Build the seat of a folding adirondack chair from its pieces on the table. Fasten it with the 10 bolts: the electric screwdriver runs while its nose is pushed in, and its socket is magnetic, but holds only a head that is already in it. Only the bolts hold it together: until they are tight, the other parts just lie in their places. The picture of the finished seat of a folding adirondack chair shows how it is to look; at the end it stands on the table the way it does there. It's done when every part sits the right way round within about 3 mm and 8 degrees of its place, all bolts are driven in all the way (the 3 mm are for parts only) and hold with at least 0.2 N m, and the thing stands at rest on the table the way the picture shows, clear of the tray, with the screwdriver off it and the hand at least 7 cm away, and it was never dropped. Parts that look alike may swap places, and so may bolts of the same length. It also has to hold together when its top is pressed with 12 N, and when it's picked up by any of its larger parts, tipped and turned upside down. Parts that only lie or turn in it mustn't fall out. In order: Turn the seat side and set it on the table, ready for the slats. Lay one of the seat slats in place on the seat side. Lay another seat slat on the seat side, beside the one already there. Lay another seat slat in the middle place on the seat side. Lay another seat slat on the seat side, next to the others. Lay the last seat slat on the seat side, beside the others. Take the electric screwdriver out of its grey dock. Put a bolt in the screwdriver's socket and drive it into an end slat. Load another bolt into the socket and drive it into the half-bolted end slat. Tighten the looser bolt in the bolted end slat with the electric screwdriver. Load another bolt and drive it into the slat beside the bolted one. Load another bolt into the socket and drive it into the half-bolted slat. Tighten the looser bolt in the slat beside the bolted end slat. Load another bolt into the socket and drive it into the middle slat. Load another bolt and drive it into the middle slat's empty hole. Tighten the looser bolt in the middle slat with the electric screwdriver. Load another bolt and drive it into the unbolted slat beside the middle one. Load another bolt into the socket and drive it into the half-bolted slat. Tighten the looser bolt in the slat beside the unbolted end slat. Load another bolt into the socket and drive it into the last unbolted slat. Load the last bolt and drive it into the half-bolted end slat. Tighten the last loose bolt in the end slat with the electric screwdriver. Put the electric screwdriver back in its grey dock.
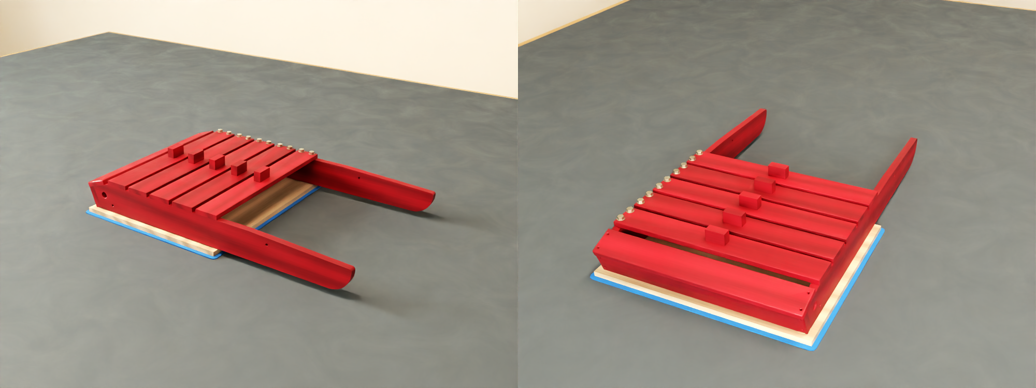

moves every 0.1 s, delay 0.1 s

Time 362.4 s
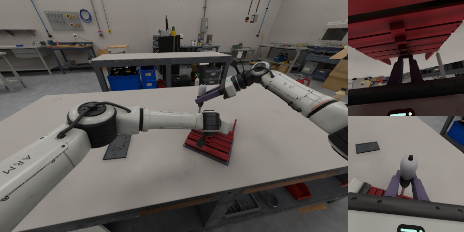C535 R531562385424557532538498592030e597540292 L553595370541561568413502550017e456538304

R502499497
R503499500
R503500502
R501499503
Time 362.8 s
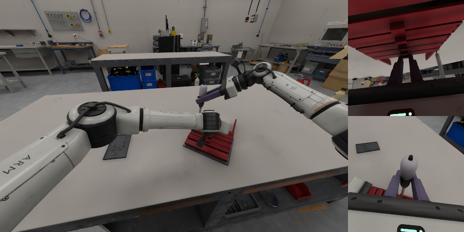C535 R531562385424556533538498592030e598541292 L553595370541561568414502550017e456538304

R500499504
R499499501
R499499498
hold
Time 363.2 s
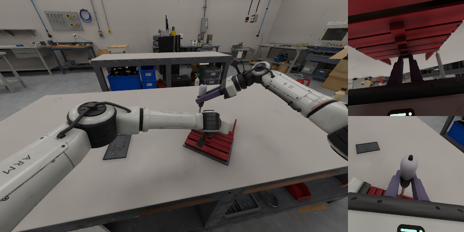C535 R531562385424556532538499592030e597540293 L553595370541561568414502550017e456538304

hold
hold
hold
hold
